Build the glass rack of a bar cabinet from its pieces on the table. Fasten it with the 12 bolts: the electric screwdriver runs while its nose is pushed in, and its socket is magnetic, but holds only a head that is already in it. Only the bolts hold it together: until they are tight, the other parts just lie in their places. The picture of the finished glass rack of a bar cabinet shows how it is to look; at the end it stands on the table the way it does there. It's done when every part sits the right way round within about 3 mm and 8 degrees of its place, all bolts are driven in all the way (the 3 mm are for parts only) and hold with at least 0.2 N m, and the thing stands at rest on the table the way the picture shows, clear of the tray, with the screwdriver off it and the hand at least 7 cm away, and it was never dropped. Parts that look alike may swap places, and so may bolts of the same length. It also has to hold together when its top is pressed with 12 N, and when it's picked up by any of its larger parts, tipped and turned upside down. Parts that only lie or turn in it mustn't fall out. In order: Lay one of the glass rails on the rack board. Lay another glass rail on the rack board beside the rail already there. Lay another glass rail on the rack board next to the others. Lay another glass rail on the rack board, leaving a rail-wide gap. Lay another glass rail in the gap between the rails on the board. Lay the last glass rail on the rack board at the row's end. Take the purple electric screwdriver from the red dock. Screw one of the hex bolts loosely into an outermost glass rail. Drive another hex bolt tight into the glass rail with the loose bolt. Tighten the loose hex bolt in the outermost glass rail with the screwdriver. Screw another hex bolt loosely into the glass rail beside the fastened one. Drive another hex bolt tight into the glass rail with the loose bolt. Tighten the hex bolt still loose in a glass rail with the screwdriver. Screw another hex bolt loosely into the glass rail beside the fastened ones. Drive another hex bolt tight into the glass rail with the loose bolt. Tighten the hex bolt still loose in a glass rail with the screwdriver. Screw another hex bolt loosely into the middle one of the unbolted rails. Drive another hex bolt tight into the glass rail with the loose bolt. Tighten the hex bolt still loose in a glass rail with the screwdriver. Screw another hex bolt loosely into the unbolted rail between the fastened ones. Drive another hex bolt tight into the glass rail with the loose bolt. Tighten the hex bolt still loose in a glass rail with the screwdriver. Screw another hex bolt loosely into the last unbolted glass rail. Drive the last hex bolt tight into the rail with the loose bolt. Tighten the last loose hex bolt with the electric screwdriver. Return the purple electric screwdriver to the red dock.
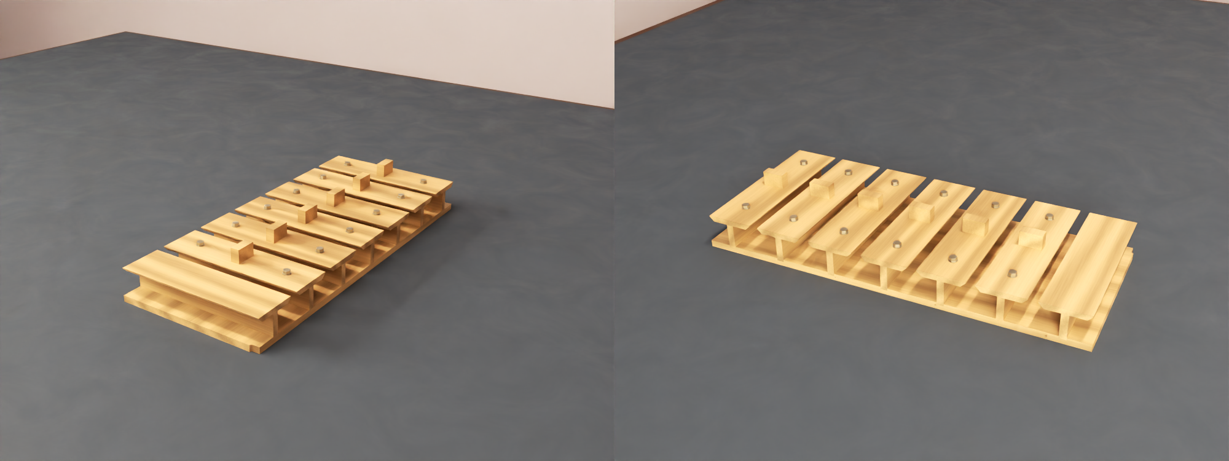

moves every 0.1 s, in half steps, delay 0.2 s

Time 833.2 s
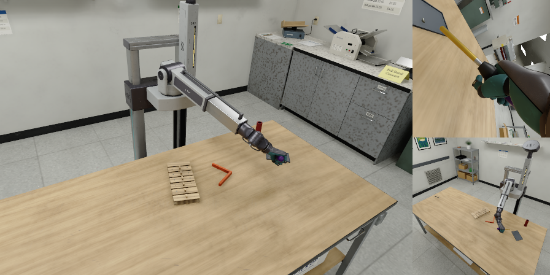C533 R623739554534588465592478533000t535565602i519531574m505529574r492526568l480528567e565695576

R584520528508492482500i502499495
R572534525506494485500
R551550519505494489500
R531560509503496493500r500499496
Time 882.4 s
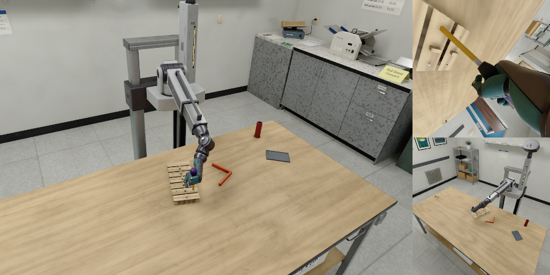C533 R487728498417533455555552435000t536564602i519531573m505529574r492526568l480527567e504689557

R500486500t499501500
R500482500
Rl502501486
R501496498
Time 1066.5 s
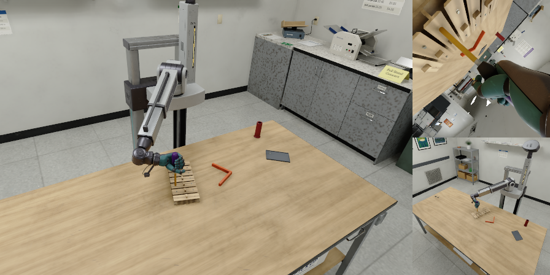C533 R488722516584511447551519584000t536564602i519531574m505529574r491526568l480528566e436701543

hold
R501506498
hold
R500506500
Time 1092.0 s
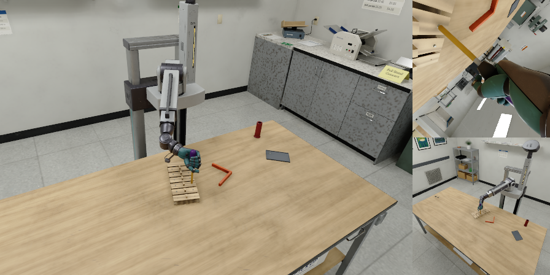C533 R503721516535511407591521537000t536564603i519532574m505529574r492526568l480528566e460698575

Rr500500495
hold
hold
hold
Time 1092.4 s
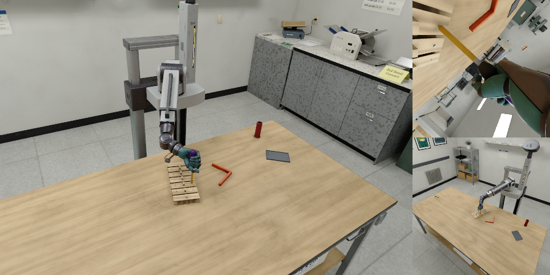C533 R503721516535511407591521537000t536564603i519532574m505529574r492526568l480528566e460698575

hold
hold
hold
hold
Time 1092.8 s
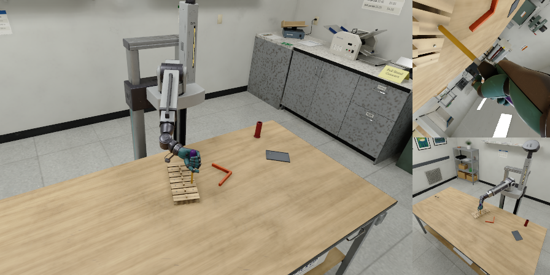C533 R503721516535511407591521537000t536564603i519532574m505529574r492526568l480528566e460698575

hold
Rr500499495
hold
hold
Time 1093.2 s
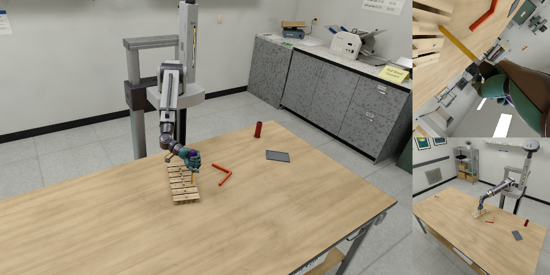C533 R503721516535511407591521537000t536564603i519532574m505529574r492526568l480528566e460698575

hold
R498504499
Rt498502499
R501506498
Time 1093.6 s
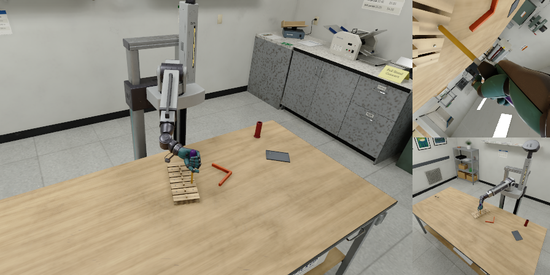C533 R503721516535511407591521537000t536564603i519532574m505529574r492526568l480528566e460698575

Ri501499495
hold
hold
hold
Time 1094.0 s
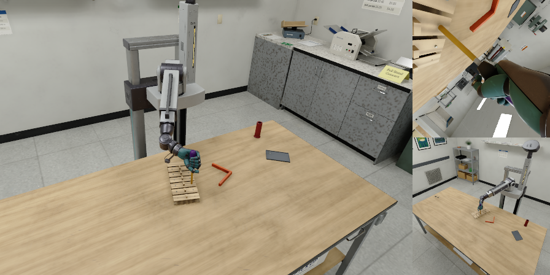C533 R503721516535511407591521537000t536564603i519531574m505529574r492526568l480528566e460698575

Rt498502498r501500496
hold
Rt497503498
hold
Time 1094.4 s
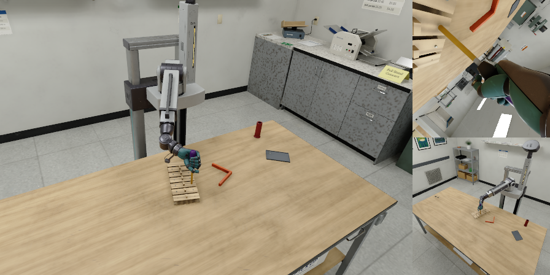C533 R503721516535511407591521537000t536564602i519531574m505529574r492526568l480528566e460698575

Rr500500496
hold
hold
hold
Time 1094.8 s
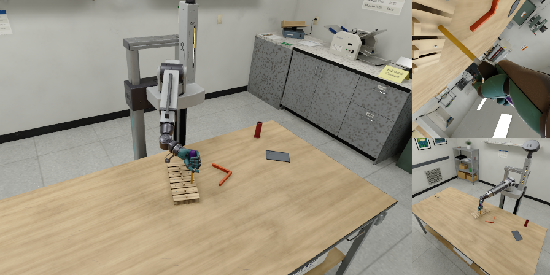C533 R503721516535511407591521537000t535565601i519531574m505529574r492526568l480528566e460698575

hold
Rt497503500r499500496
hold
hold
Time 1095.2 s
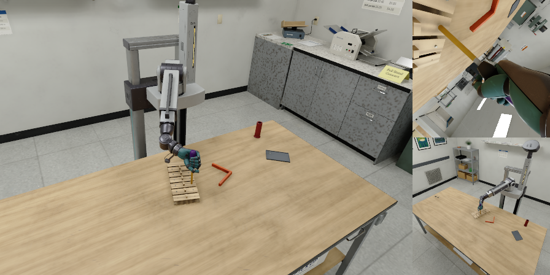C533 R503721516535511407591521537000t535565601i519531574m505529574r492526568l480528566e460698575

hold
hold
Rt497504498
hold
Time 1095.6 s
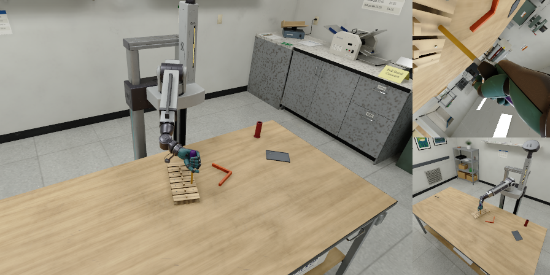C533 R503721516535511407591521537000t535565603i519532574m505529574r491526568l480528566e460698575

Rt497504497r500500495
hold
hold
hold
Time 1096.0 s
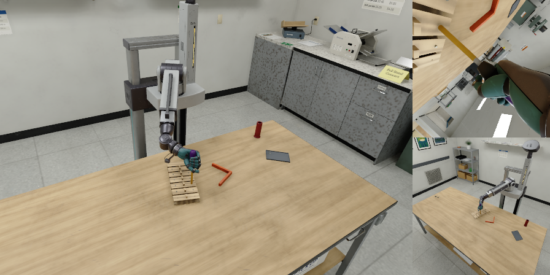C533 R503721516535511407591521537000t534565602i519532574m505529574r491526568l480528566e460698575

Rr501500496
hold
hold
hold
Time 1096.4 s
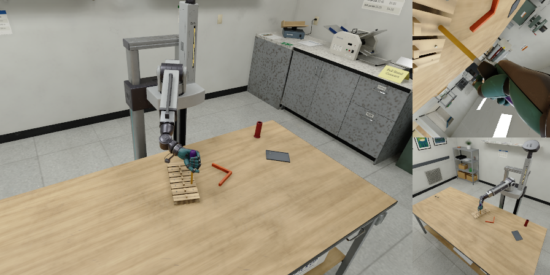C533 R503721516535511407591521537000t534566602i519532574m505529574r492526568l480528566e460698575

hold
hold
hold
Ri502499495r500500495
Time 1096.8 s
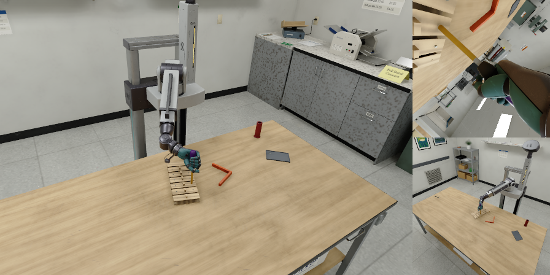C533 R503721516535511407591521537000t534566602i519532574m505529574r492526568l480528566e460698575

hold
hold
hold
hold
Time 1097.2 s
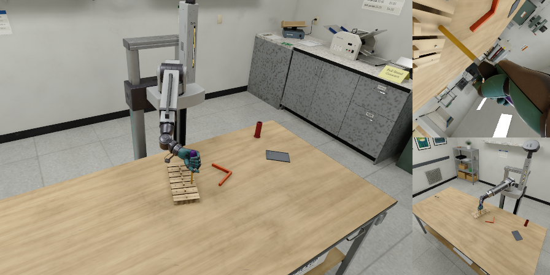C533 R503721516535511407591521537000t534566602i519532574m505529574r492526568l480528566e460698575

Rr499500495
hold
hold
hold
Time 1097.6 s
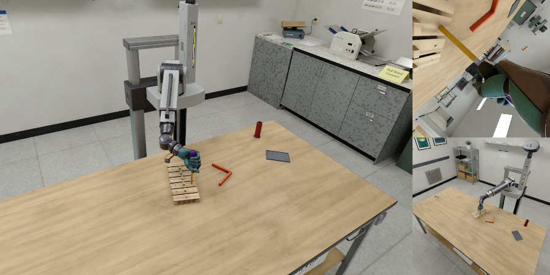C533 R503721516535511407591521537000t534566602i519532574m505529574r491526568l480528566e460698575

hold
Rt498502498
Rr500500496
hold
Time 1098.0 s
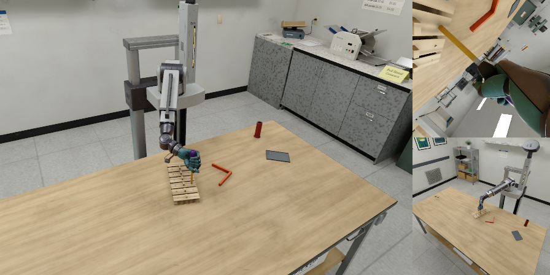C533 R503721516535511407591521537000t534566602i519532574m505529574r491526568l480528566e460698575

hold
hold
Rt498502499i501498494r501500496
Rt499502500
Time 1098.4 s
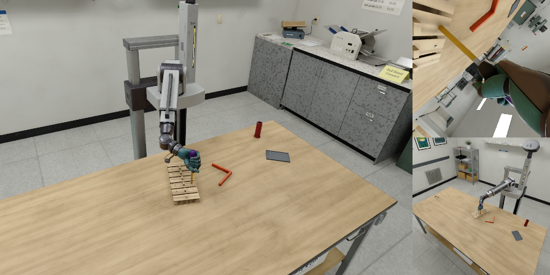C533 R503721516535511407591521537000t535565601i519532574m505529574r491526568l480528566e460698575

R501504498
R501506498t499501500
R501506498t499501500
R501508498
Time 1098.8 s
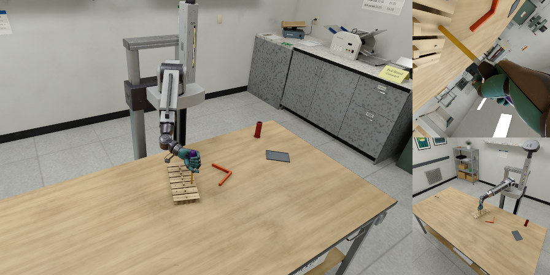C533 R503722516535511407591521537000t535565602i519531573m505529574r492526568l480528566e460698575

hold
R500506500i501499495
Rr500500495
hold
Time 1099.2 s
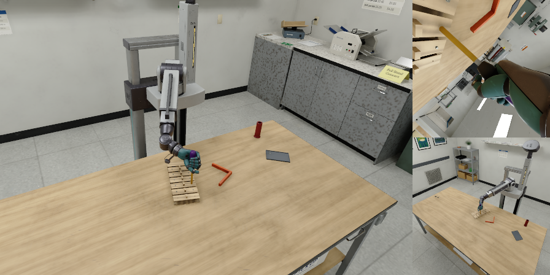C533 R503722516535511407591521537000t536564602i519531573m505529574r492526568l480528566e460699575

R501506498
hold
hold
Rr499500495
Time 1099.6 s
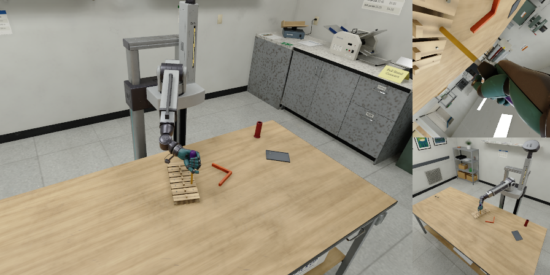C533 R503723516535511407591521537000t536564602i519531574m505529574r492526568l480528566e460699575

R501506498
Ri501500494
hold
hold
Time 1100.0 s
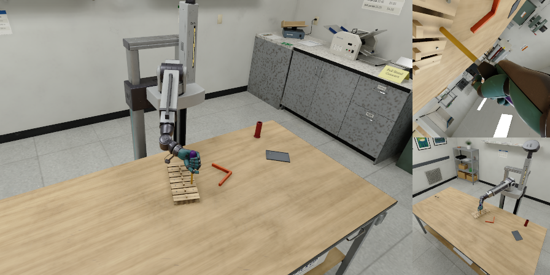C533 R503723516535511407591521537000t536564602i519531574m505529574r491526568l480528566e460699575

R501506498r501500496
R499506497r501500495l502501486
hold
hold
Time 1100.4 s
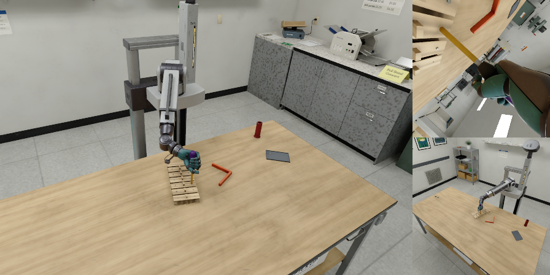C533 R503723516536511407590521537000t536564602i519532574m505529574r491526569l480528566e460699575

hold
hold
hold
hold
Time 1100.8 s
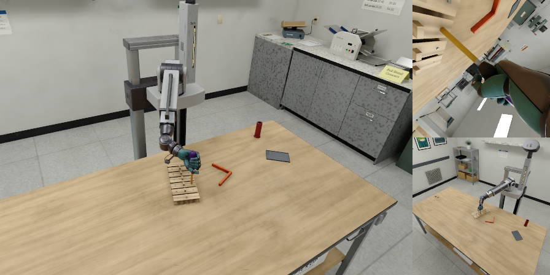C533 R503723516535511407591521537000t536564602i519532574m505529574r492526569l479528566e460699575

hold
hold
hold
hold
Rr501500494l503501485
hold
hold
hold
Rr500500494
hold
hold
Ri501499494
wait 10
Rr500499494
Rl502501485
hold
Rr500500494
hold
Rt498502499
hold
Rt497502499
hold
hold
hold
Rt497503499i501498495
Rl503501485
hold
Rt499501499i501499494
hold
Rr501501494
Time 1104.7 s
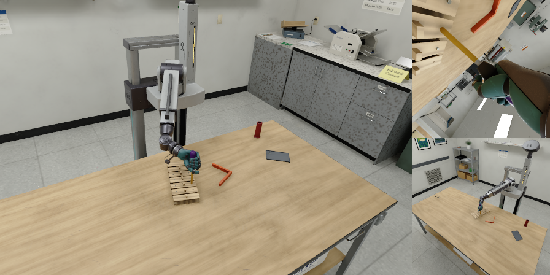C533 R503723516535511407591521537000t535564602i519531574m505529574r492526568l480528566e460699575

R503504499
R506498502496500505500t499501500
R510494506492500510500
R519496512488498514500
R527500518485498522500
R533502520482500527500r500500494
